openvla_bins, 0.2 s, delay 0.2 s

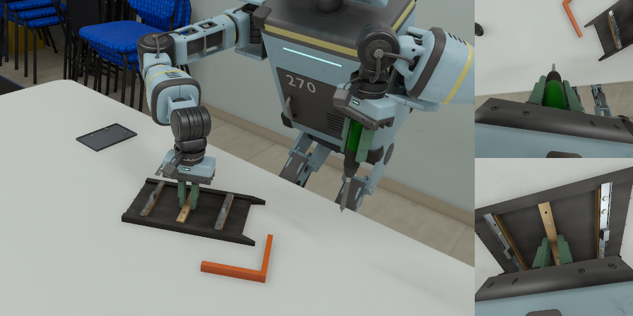R -116 104 1157, -7 86 50, -98 -16 12, 16. L 226 -14 957, -8 86 50, -53 -46 71, 31. Base. Camera 1461, 8 -86 -50

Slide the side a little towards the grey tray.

124 126 131 128 128 128 25 128 128 128 128 128 128 0 128 128 128
